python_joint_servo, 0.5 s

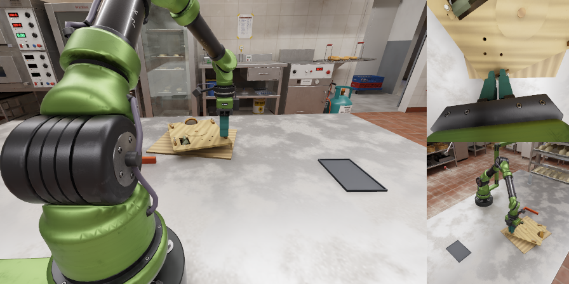R joints 3 41 -26 88 3 65 39, 446 -175 59, 0 0 -100, 100 -5 0, 11. Camera -174 -122 314, 90 -2 -43, -3 -100 -1
arm.servo_j([0.057, 0.720, -0.458, 1.544, 0.057, 1.127, 0.687])
arm.gripper.move(0.011)

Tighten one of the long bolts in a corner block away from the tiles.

arm.servo_j([0.194, 0.675, -0.260, 1.566, -0.094, 1.082, 0.013])
